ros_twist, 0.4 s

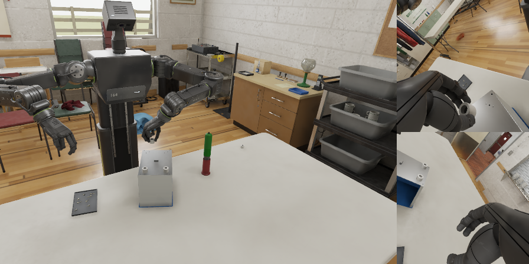R 453 -331 317, 0 0 -100, 82 57 0, 36, tips 12 15 104, 20 64 106, 5 64 105, -8 34 55, -18 33 50. L 392 15 244, 1 0 -100, 40 92 1, 15, tips 12 -26 104, 20 -53 105, 5 -54 104, -9 -36 47, -18 -35 43. Base. Camera 1346 -381 791, -75 50 -44, 53 84 5

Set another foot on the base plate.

right_twist: {linear: {x: 0.000, y: 0.000, z: 0.000}, angular: {x: 0.00, y: 0.00, z: 0.00}}
right_gripper: {position: 0.036}
right_thumb: {thumb_x: 0.000, thumb_y: 0.000, thumb_z: 0.000}
right_index: {index_x: 0.000, index_y: 0.000, index_z: 0.000}
right_middle: {middle_x: 0.000, middle_y: 0.000, middle_z: 0.000}
right_ring: {ring_x: 0.000, ring_y: 0.000, ring_z: 0.000}
right_little: {little_x: 0.000, little_y: 0.000, little_z: 0.000}
left_twist: {linear: {x: -0.036, y: -0.016, z: -0.044}, angular: {x: 0.00, y: 0.00, z: -0.70}}
left_gripper: {position: 0.000}
left_thumb: {thumb_x: 0.000, thumb_y: 0.000, thumb_z: 0.000}
left_index: {index_x: 0.000, index_y: 0.000, index_z: 0.000}
left_middle: {middle_x: 0.000, middle_y: 0.000, middle_z: 0.000}
left_ring: {ring_x: 0.000, ring_y: 0.000, ring_z: 0.000}
left_little: {little_x: 0.000, little_y: 0.000, little_z: 0.000}
cmd_vel: {linear: {x: 0.000, y: 0.000}, angular: {z: 0.000}}
